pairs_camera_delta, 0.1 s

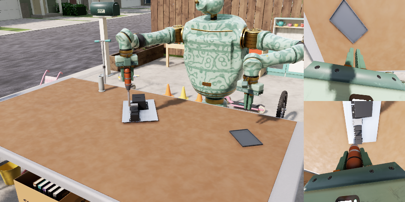R -125 -116 1457, 3 93 36, 98 -10 19, 35. L 454 26 1330, 3 93 37, -67 -26 70, 7. Base. Camera 662, -3 -93 -37

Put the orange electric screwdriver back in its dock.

R: position x=-5 y=-5 z=+6 rotation rx=+0.0 ry=+0.5 rz=+0.2 grip=-35 | L: position x=+0 y=+0 z=+0 grip=+1
